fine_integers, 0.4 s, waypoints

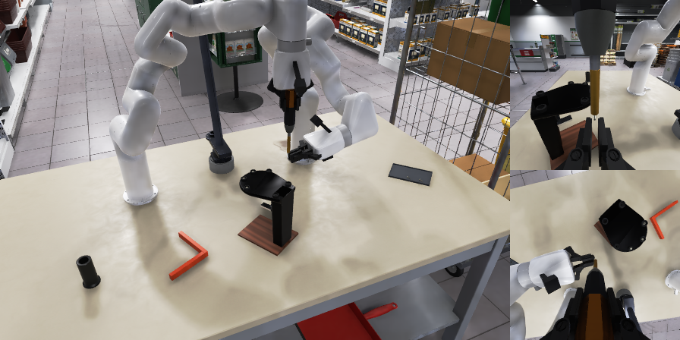R 357 124 406, 0 0 -100, -19 -98 0, 30. L 357 151 222, 0 -98 -18, -100 0 0, 8. Camera 1282 -328 856, -78 29 -55, 36 93 -3
35680,12445,40593,-31265,3009,-56,3011,35678,15068,22172,13428,-13448,11152,792

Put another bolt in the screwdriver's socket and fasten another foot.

43069,6264,40201,-31150,-4087,-67,2039,35968,26970,18988,12968,-18617,11272,1600
